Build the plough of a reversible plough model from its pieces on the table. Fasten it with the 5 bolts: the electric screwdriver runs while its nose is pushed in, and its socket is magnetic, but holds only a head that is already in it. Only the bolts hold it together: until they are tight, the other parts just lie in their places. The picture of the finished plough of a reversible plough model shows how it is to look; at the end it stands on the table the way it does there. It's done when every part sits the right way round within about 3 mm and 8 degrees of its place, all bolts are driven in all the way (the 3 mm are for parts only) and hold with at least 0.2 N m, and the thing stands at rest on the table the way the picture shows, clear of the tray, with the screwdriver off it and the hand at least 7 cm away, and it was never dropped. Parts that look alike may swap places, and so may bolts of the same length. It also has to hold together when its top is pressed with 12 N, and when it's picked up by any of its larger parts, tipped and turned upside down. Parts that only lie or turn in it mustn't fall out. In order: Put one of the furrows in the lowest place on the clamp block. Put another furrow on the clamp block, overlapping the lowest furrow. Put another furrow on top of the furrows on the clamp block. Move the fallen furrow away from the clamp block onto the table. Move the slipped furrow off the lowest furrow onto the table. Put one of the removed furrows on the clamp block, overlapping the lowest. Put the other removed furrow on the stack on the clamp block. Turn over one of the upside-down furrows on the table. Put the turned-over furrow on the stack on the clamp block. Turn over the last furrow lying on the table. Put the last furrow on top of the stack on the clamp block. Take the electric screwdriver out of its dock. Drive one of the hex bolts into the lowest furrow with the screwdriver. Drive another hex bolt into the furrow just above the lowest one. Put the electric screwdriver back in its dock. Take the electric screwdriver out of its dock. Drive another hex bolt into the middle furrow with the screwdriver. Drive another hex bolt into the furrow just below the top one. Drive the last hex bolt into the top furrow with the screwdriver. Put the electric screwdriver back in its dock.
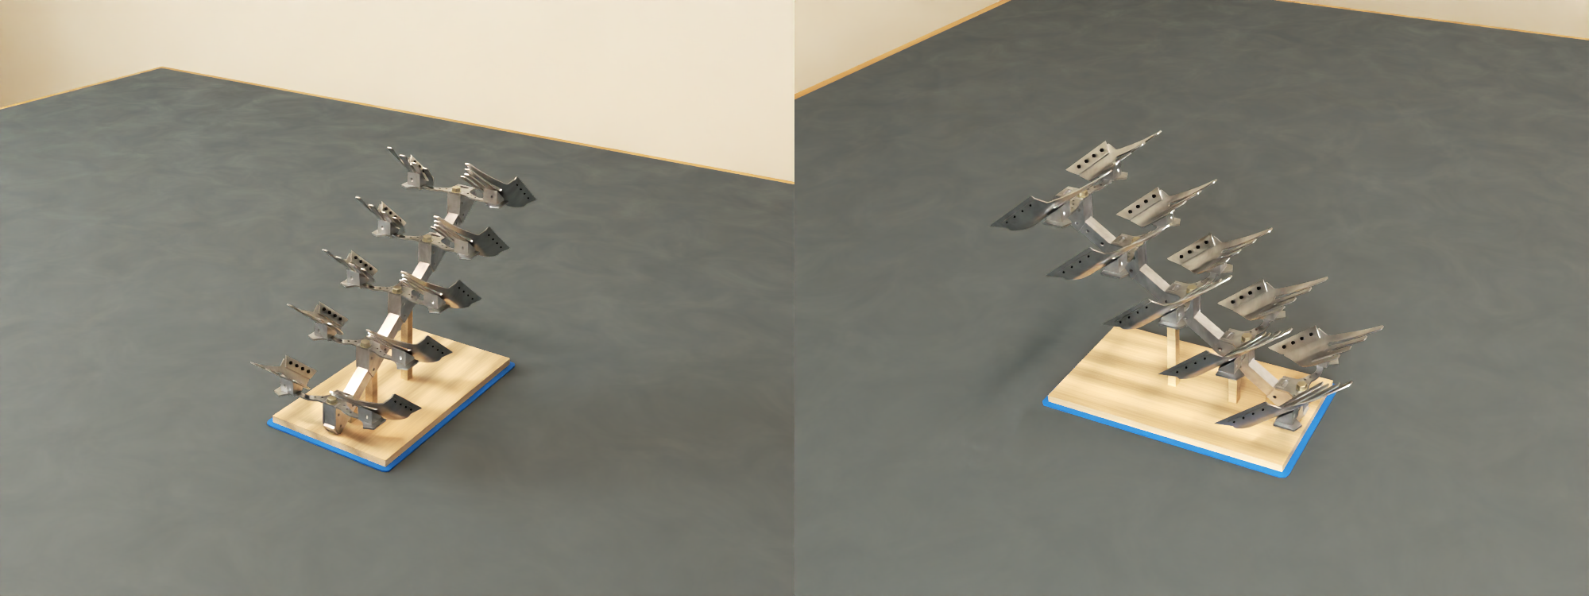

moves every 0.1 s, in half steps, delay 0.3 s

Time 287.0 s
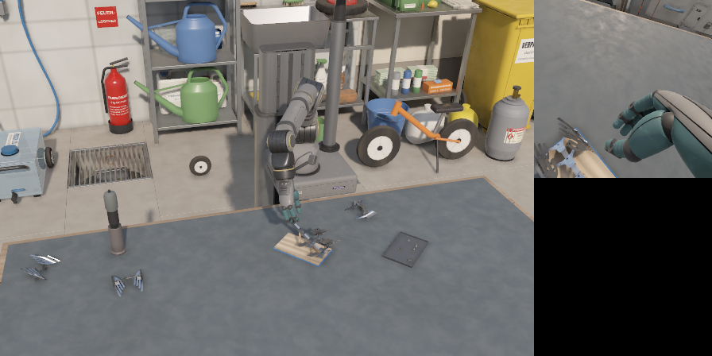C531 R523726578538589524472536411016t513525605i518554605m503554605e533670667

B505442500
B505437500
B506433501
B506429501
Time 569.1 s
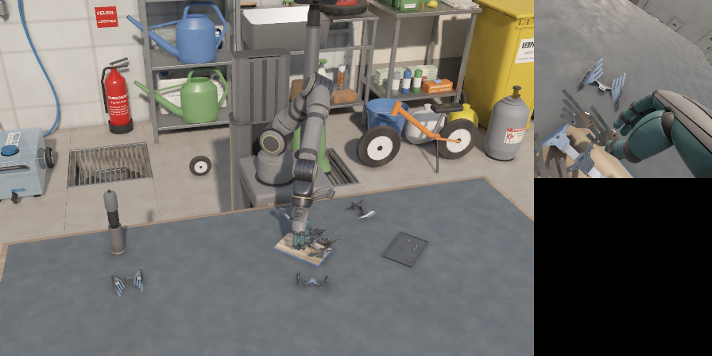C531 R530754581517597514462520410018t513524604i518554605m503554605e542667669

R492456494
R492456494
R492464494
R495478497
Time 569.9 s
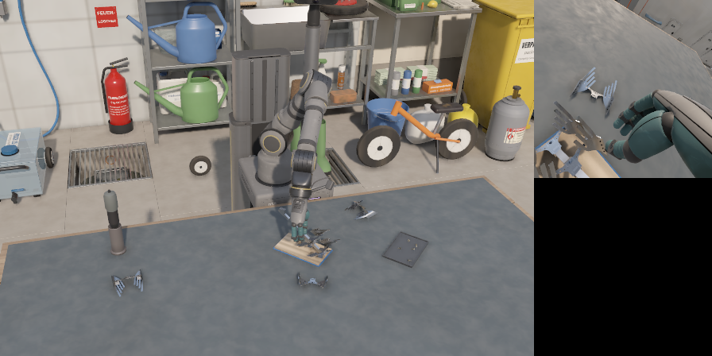C531 R529746580517597514462520410018t513524604i518554605m503554605e540665671

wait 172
R500496500
R500486500
R502470499
R501446498
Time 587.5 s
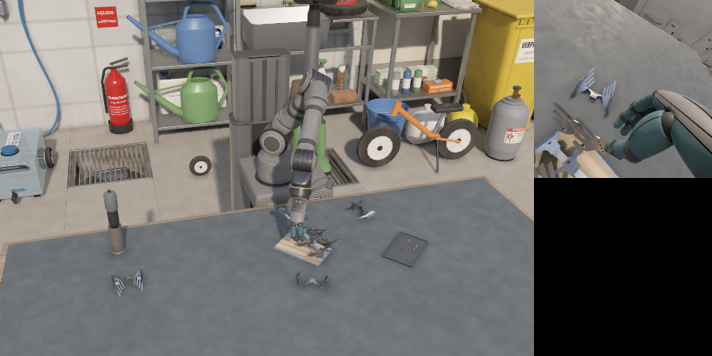C531 R529745580517597514462520410018t513524604i518554605m503554605e540665671

R499424498e496492522
R498400501
R498392501500502500500
R498396499500506500500
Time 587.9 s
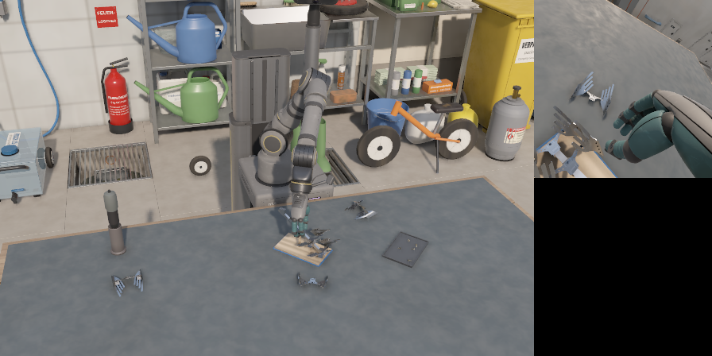C531 R529740580517597514462520410018t513524604i518554605m503554605e539664672

R495418491499512498500
R494452485501520498500
R492486479501530496500
R492516477501538496500
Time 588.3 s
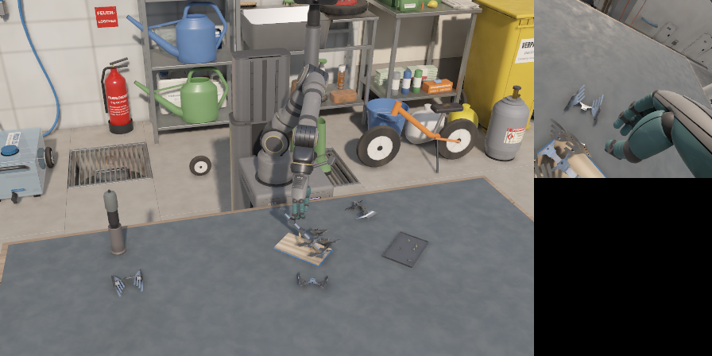C531 R529724580517598514460520410018t513524604i518554605m503554605e538663676

R491538475500544494500
R491550474500546494500
R490556472500548494500
R488556472500548494500
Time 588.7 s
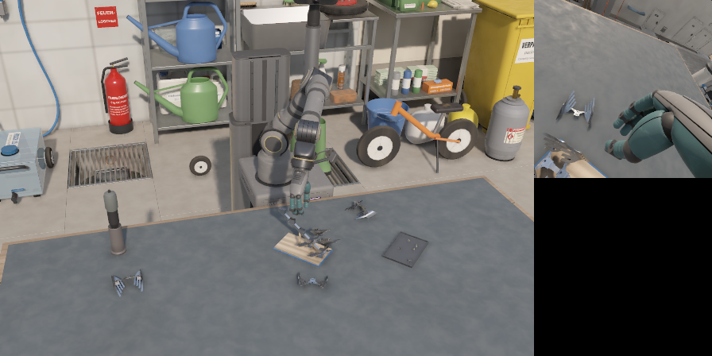C531 R528721577521597511447521418018t513524604i518554605m503554605e540665674

R488558472500548494500
R488556472500548492500
R488556470500548492500
R488556472500548492500
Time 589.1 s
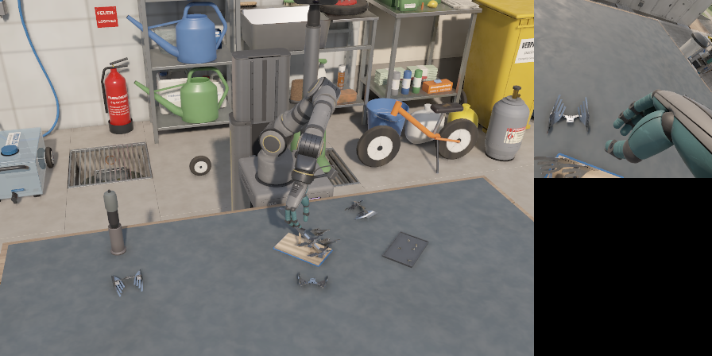C531 R527730573527596505428523435018t513524604i518554605m503554605e546671668

R488556472500548494500
R491558474500548494500
R491558474500548494500e517558456
R491556474500548494500
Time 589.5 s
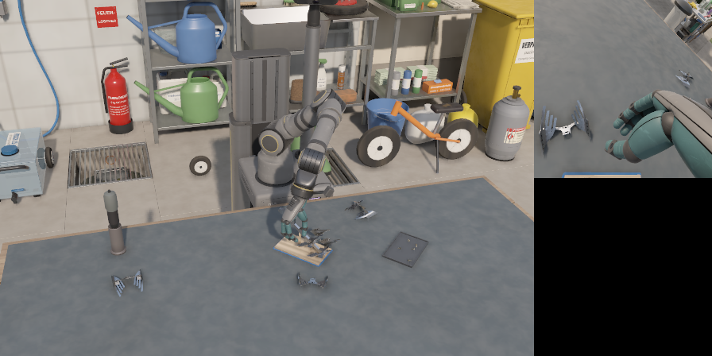C531 R525739568531595497415527456018t513524604i518554605m503554605e550678661

R491552474500546494500
R491548475498540494500
R493538481499532496500
R494528487499522496500
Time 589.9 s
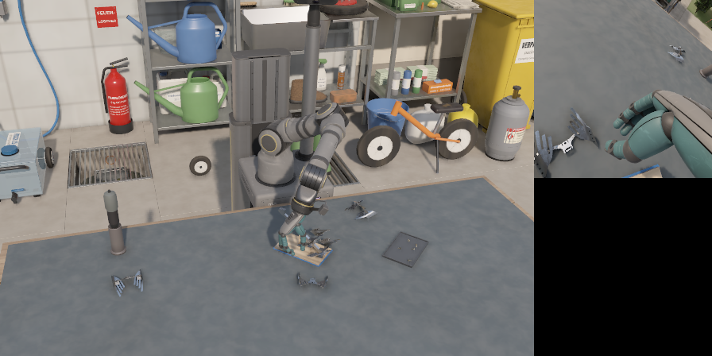C531 R524748563533594489407530479018t513524604i518554605m503554605e553686653

R498516492499514498500
R498508494
R499504498
hold
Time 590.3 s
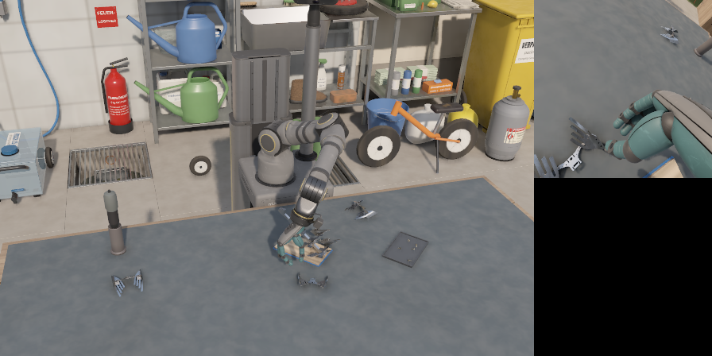C531 R523754560532593483405532496018t513524604i518554605m503554605e553692648

hold
hold
hold
hold
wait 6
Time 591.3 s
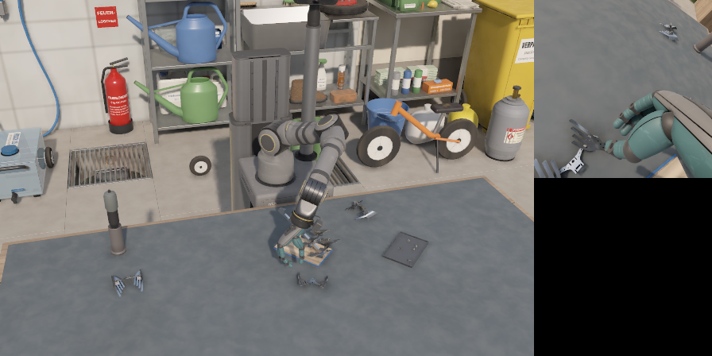C531 R523755560532593482405532498018t513524604i518554605m503554605e552693647

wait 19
R499502498
R499506498
R499516498
R501526496
R503536495
R505540495
R507540494
R507536494
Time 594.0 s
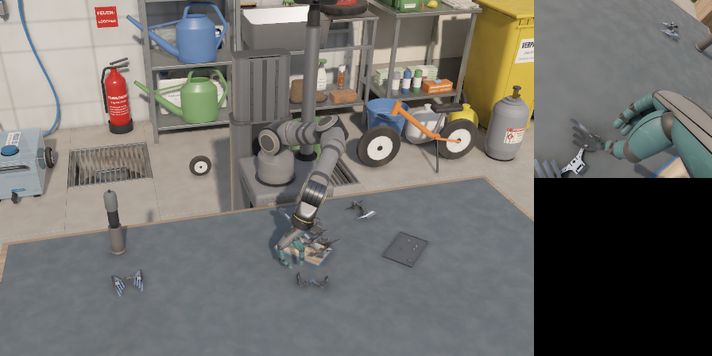C531 R523757560532593482405532498018t513524604i518554605m503554605e552694647

R507528494
R505520496
R504512499
hold
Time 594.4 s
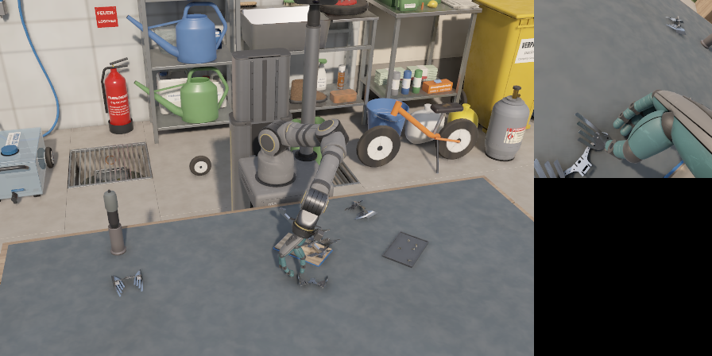C531 R524763559532593482405532498018t513524604i518554605m503554605e553697646

hold
hold
hold
hold
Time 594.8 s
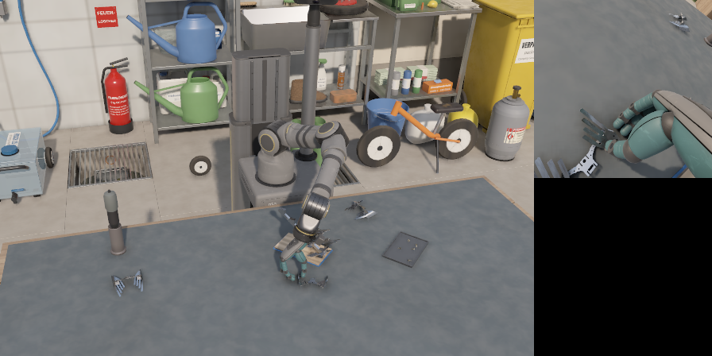C531 R525765558532593482405532498018t513524604i518554605m503554605e553698645

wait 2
Rt500505500i500494500m500495500
hold
Rt500505500i500494500m500495500
Rt500505500i500494500m500494500
Rt500504500i500494500m500494500
Rt500505500i500494500m500494500
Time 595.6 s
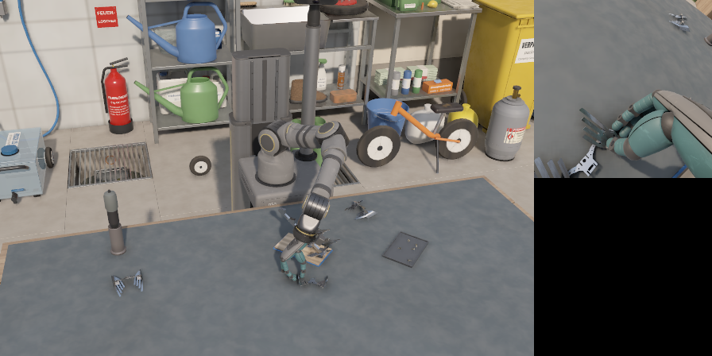C531 R525766558532593482405532498010t513528605i518550606m503550605e553698645

Rt500502499i500497499m500499499
Rt500506498i499496498m500499499
Rt501509496i499496497m500499498
Ri500497498
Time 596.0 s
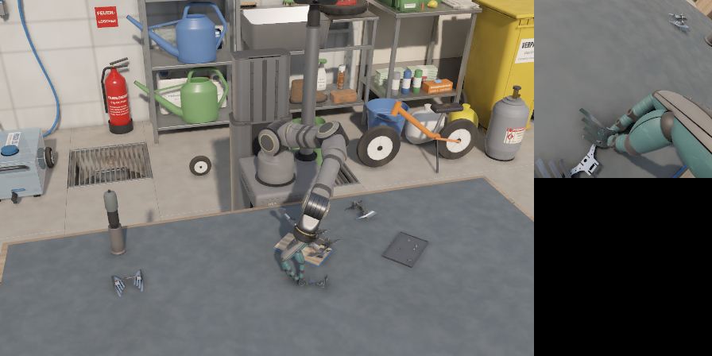C531 R525766558532593482405532498001t513531605i518544606m503545606e553698645

Rt501511497i500494498m501496499
Rt501509498
hold
Rt501509497i499493497m500496498
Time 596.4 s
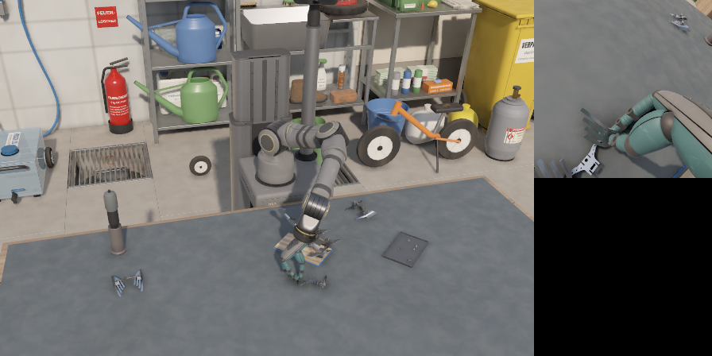C531 R525766558532593482405532498000t513533604i518544605m503545605e553698645

hold
hold
hold
hold
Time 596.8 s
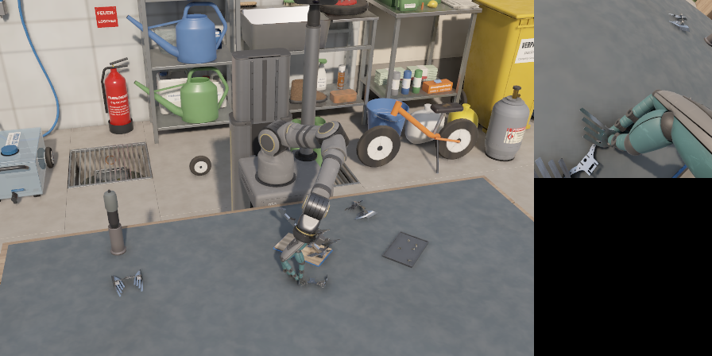C531 R525766558532593482405532498000t513532605i518543606m504544605e553698645

hold
hold
hold
Ri499494498
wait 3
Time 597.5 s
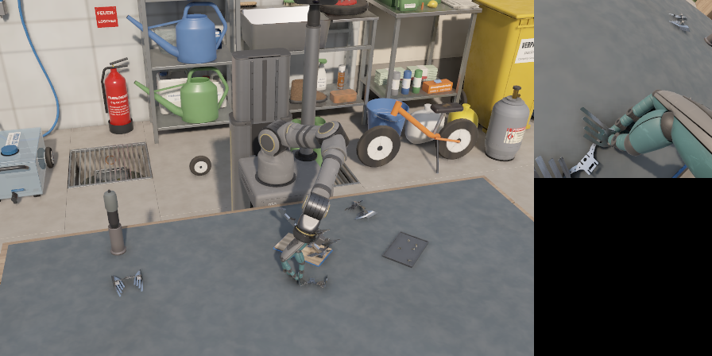C531 R525766558532593482405532498000t513532605i518543605m504544605e553698645

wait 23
Rm500496498
hold
hold
hold
hold
Ri500494498
R499498498
R499492498
R499482498
R500464500
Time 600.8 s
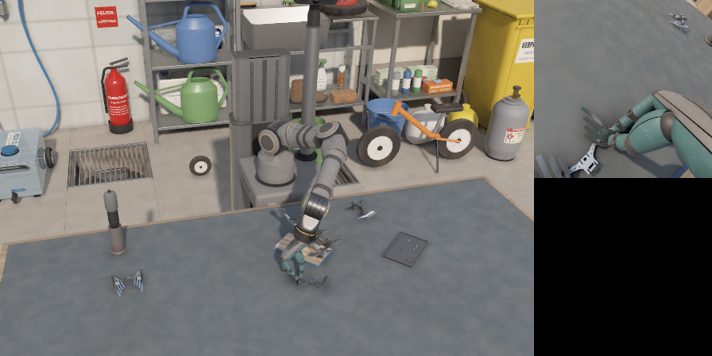C531 R525766558532593482405532498000t513532605i518543606m503544605e553698645

R501446502
R499424502
R497404503
R498384501e486466508
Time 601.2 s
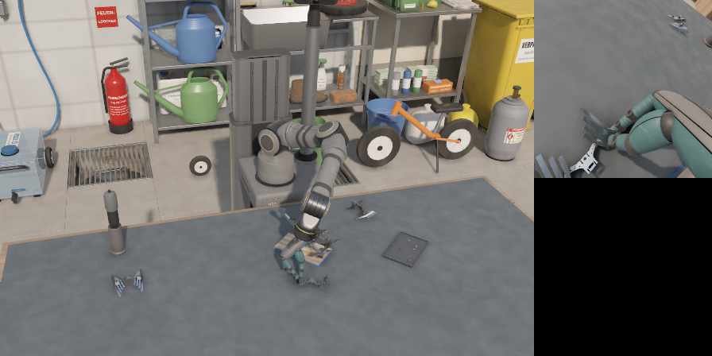C531 R525763558532593482405532498000t513532605i518543606m503544605e553697645

R498374501
R500368500
R499370502
R499376502500496500500
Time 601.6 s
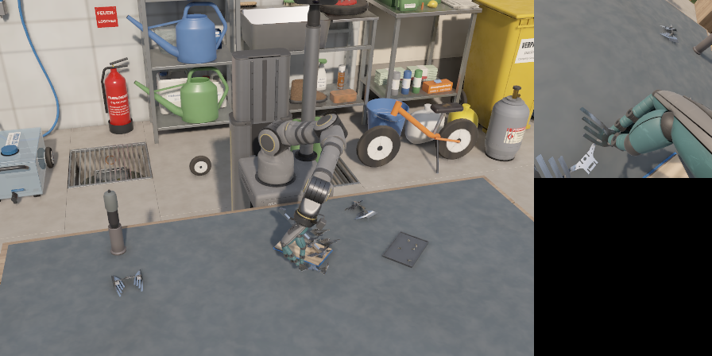C531 R525750558532593482405532497000t513532605i518543606m503544605e551692647

R498392507499490498500
R495416514498482499500
R495440520497474497500
R495464526495464497500
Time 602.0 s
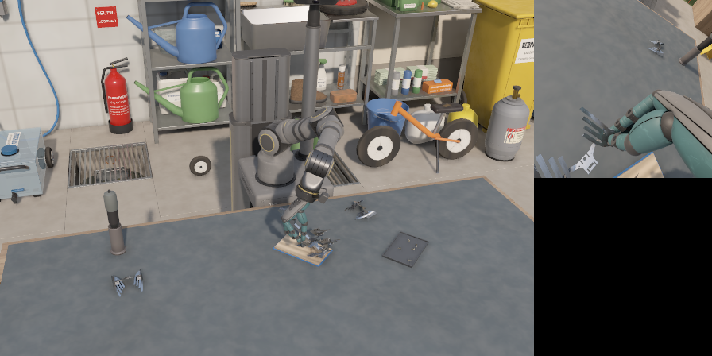C531 R525729559532593482405532497000t513532605i518543606m503544605e547687648

R494480531495458497500e506460550
R495492535495454497500i499495498
R496498537493454498500
R494500537493454498500
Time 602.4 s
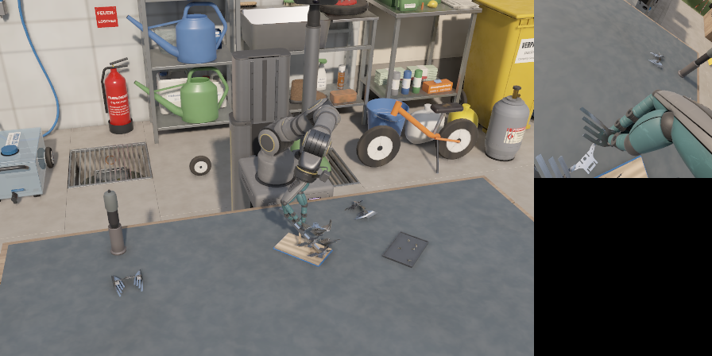C531 R525718561535592485407533485000t513532605i518543606m503544605e545680651

R494500539493454498500t501510497
R494500539495452497500
R494500539495452495500
R494500539495452495500i499494498
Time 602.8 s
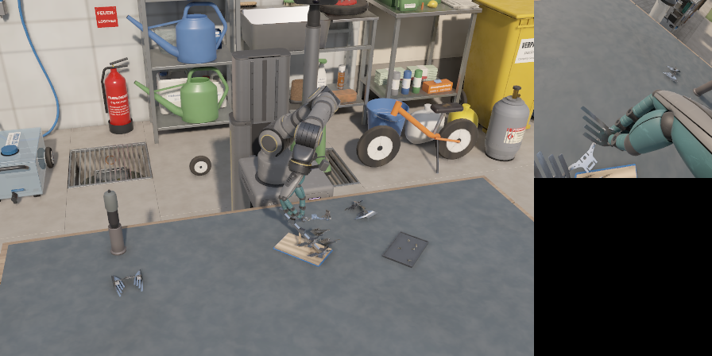C531 R524717567540591491414533461000t513532605i518543606m503544605e545674660

R494500537493452496500
R496500537493452498500
R496500537493454498500
R496502537495454497500e444470538
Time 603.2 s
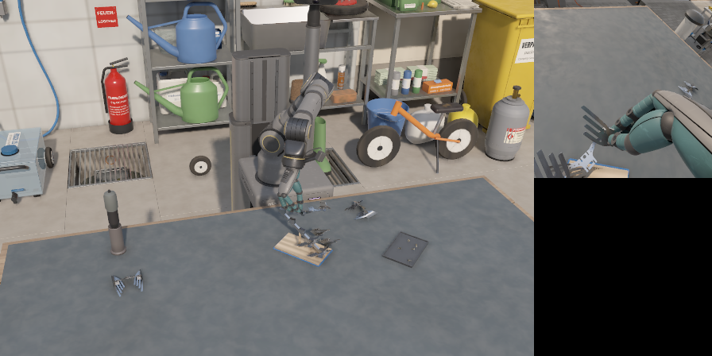C531 R524717573543590499428533439000t513533605i518544606m503544605e540666669

R496506537495456497500
R495516533495460497500
R497532528497466497500
R497550519497476497500
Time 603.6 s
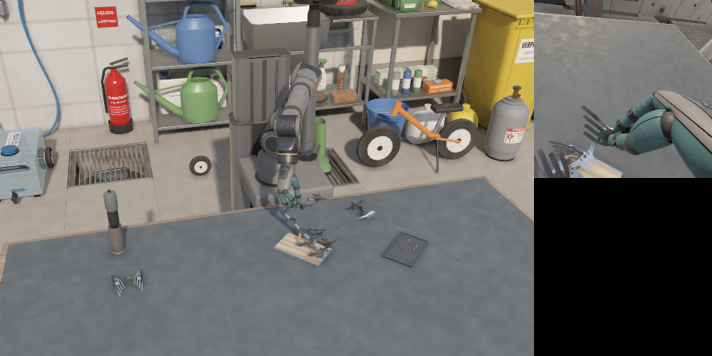C531 R523717580543590506446531422000t513533605i517544606m503544605e531660676

R497568513499484498500
R498584507
R499590502
R498586499
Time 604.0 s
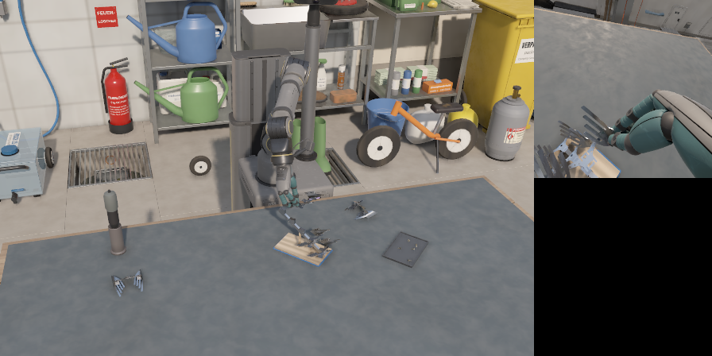C531 R523721585543590513464530412000t513533605i517544606m503544605e523657680

R498574499
R498556499
R498538499
Rt500509497
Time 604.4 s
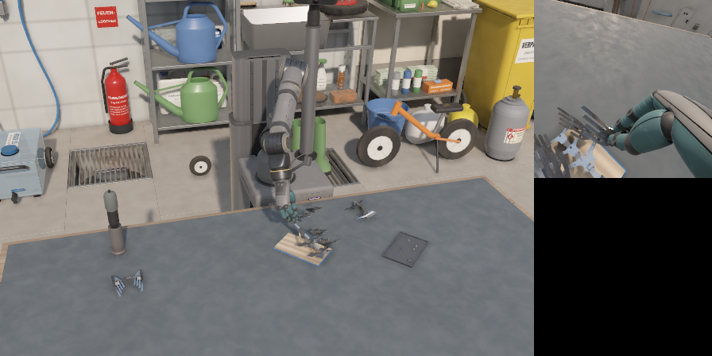C531 R523735586543589515467530411000t513533605i517544606m503544605e523658677

hold
hold
hold
hold
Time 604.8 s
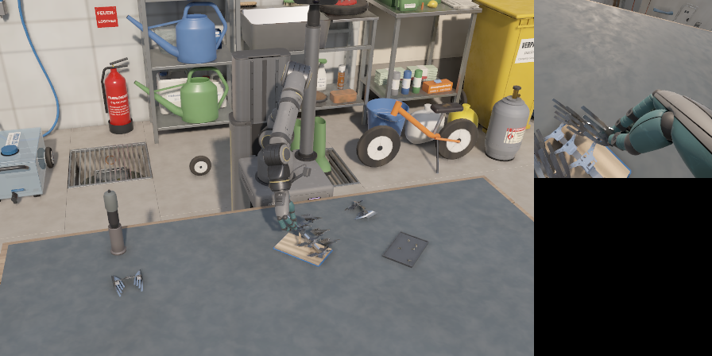C531 R523742586543589514467530411000t513532605i517544606m503544605e525659673

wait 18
Rm500497499
hold
hold
Ri500493497
hold
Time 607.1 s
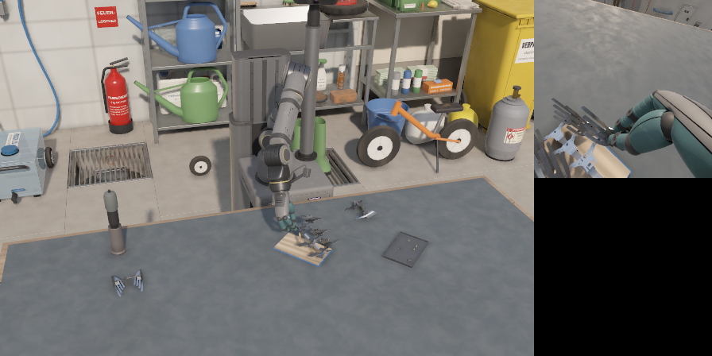C531 R522742586542589514467530411000t513532605i517544606m503544605e525659673

hold
Ri499494498
Ri499495498
Ri499494498
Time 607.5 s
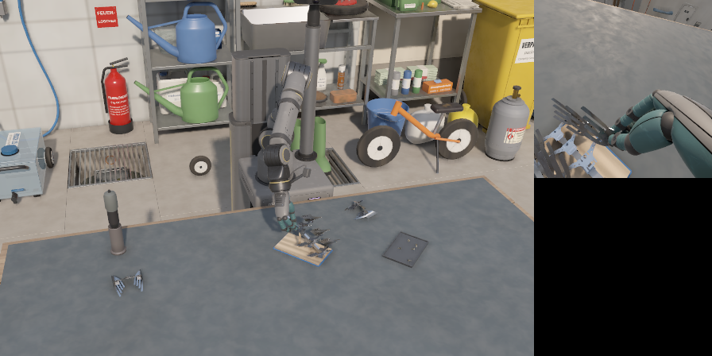C531 R522742586542589514467530411000t513532605i518543606m503544605e525659673

hold
hold
hold
hold
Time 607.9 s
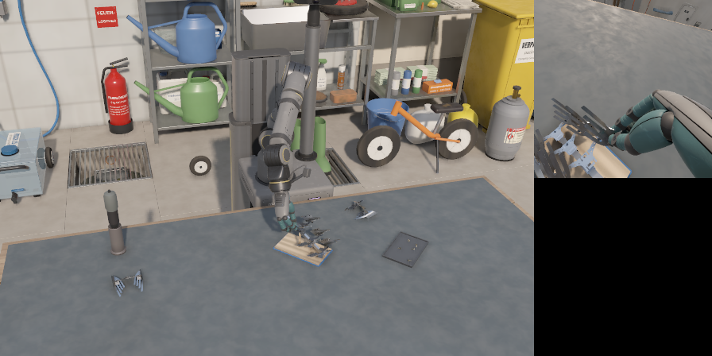C531 R522742586542589514467530411000t513532605i518544606m503544605e525659673

hold
hold
hold
hold
hold
hold
hold
hold
Rm501496498
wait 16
R500502500500498500500
R499512498505494496500
R499520498509490495500
R499526496512488492500
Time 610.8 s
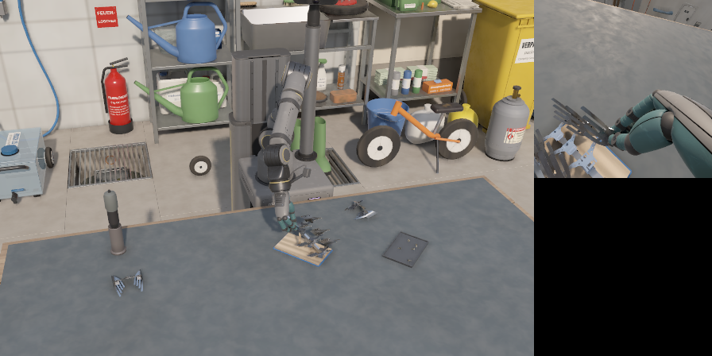C531 R522742586542589514467530411000t513532605i518544606m504544605e525659673

R499526498510488493500
R499522498
R499514498503496497500
R500508500
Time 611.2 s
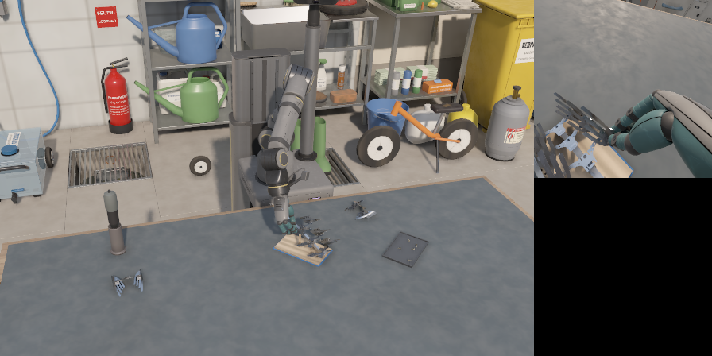C531 R523745586544588521472535410000t513532605i518544606m504544605e526660670

R501504502
hold
R502500501499500498500
R501500502
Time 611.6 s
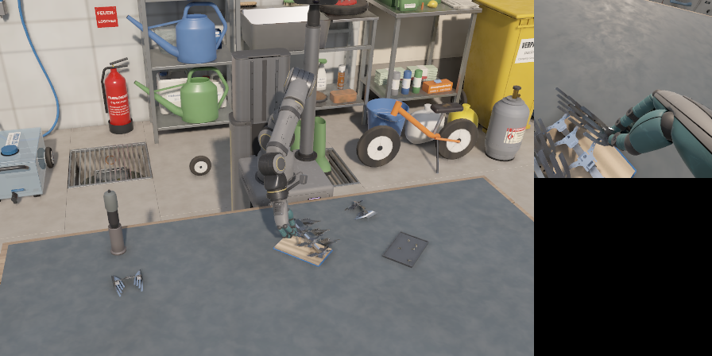C531 R523748586545586524475537411000t513532605i518544606m504544605e527662666

hold
hold
hold
R499502498
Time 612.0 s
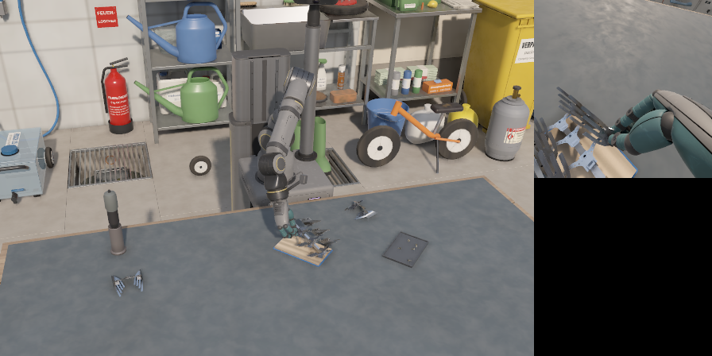C531 R523748586545586523475537411000t513532605i518544606m504544605e527661667

R499502498499500498500
hold
hold
R498500499
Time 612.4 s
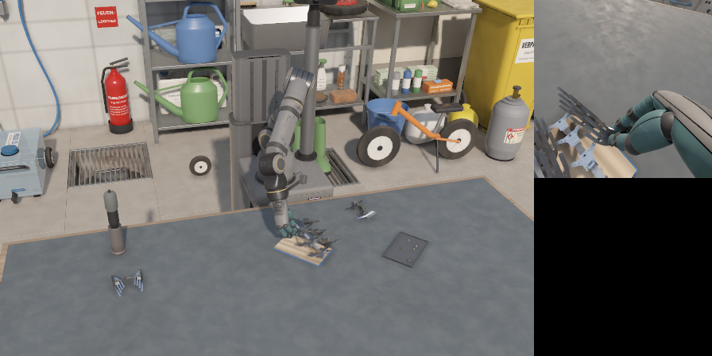C531 R523748586545586523475537411000t513532605i518544606m504544605e526661667

hold
hold
hold
hold
Rt501510497
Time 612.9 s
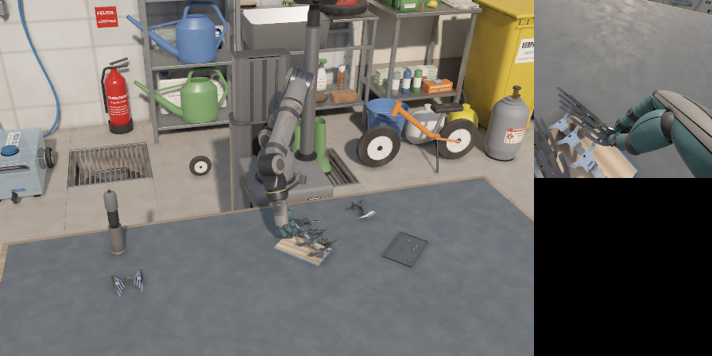C531 R523748586546586523476537410000t513532605i518544606m504544605e526661666

hold
hold
hold
hold
hold
hold
hold
Rm500497498
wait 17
Rt501510496
hold
hold
Rm500497499
hold
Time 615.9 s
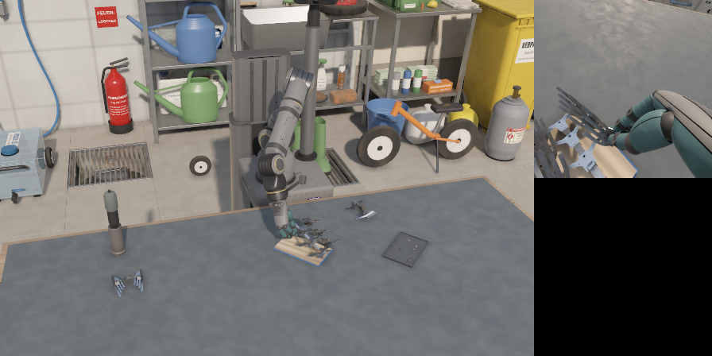C531 R523748586546586523476537410000t513533605i518544606m504544605e526661666

hold
hold
hold
hold
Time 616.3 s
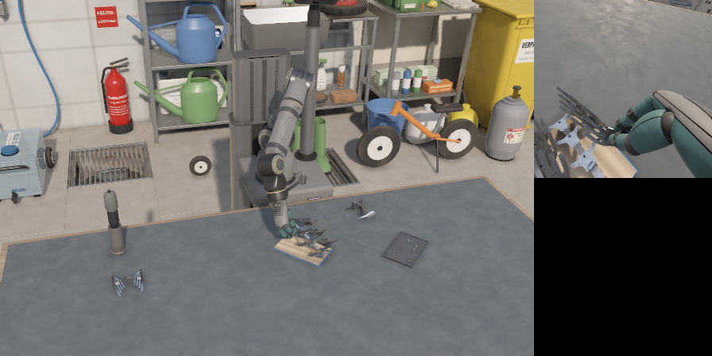C531 R523748586546586523476537410000t513532604i518544606m504544605e526661666

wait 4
Rt500510497
hold
hold
hold
R500500500498500499500
R500500500496502499500
R500502500
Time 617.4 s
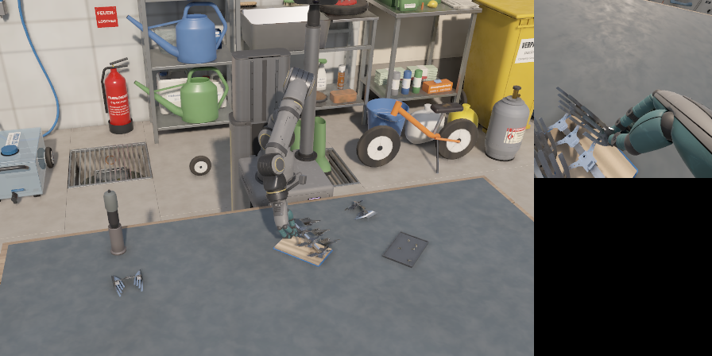C531 R523748586546586523476537410000t513532605i518544606m504544605e526661666

R500502500496502499500
hold
R502500499497500497500
R501500498497500497500
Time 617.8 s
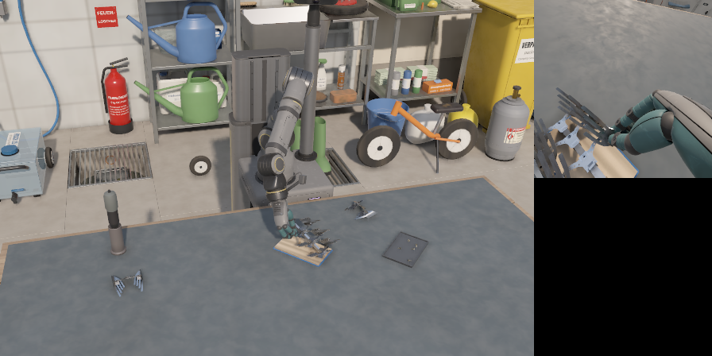C531 R523748586547586521475536410000t513533605i518544606m504544605e526661667

R501500498496500495500
R502500499
R502500499496500495500
R502500499496500495500
